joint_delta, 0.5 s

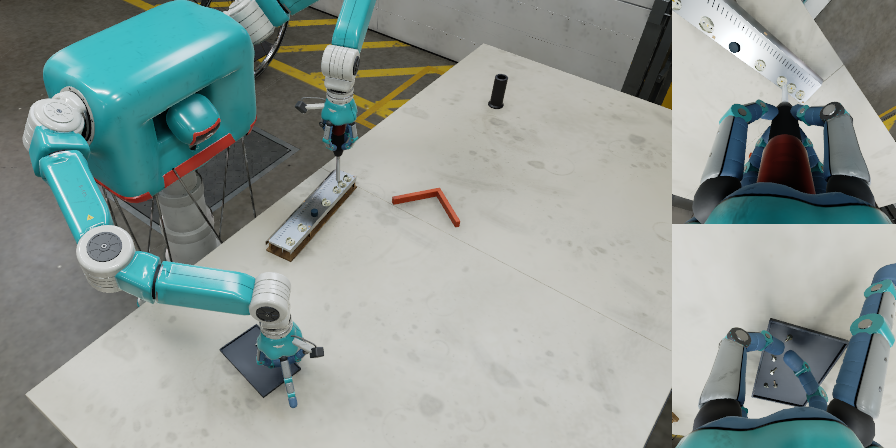R joints 68 37 -66 60 -102 78 -17, 587 -232 21, 4 6 -100, -61 -79 -7, 4, tips 0 -9 111, 96 0 108, 0 9 111, -95 0 109. L joints 123 68 -120 129 -72 57 -110, 354 230 187, -1 -1 -100, -100 0 1, 22, tips 0 19 121, 18 0 121, 0 -17 121, -18 0 121. Torso joints 401. Base. Camera 1098 -713 1091, -45 56 -70, 78 63 0

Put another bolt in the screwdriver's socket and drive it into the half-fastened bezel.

R500500500500500500500501t500500500i499500500m500501501r499500499 L481499494502476480507485t499479488i471504479m495527481r532504477 B500500500
